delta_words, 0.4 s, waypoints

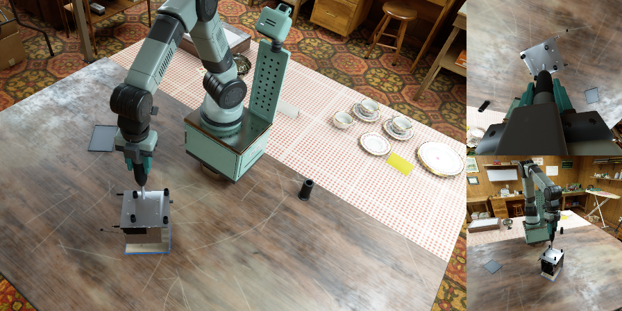R -171 810 659, 0 100 0, -99 0 16, 35. Camera 1198, 8 75 66, 99 -10 0

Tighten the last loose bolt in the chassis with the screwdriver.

R left 44 down 2 near 32 tipaway 0 close 35
